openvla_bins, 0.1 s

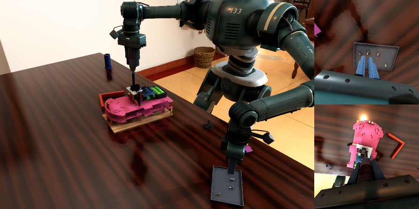R -102 -178 1037, 0 86 51, -85 -27 46, 31. L 241 207 794, 1 86 52, -36 48 -80, 9. Base. Camera 634, 0 -86 -51

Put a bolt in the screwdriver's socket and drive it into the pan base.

128 129 129 128 128 128 1 128 128 128 128 128 128 22 128 128 128
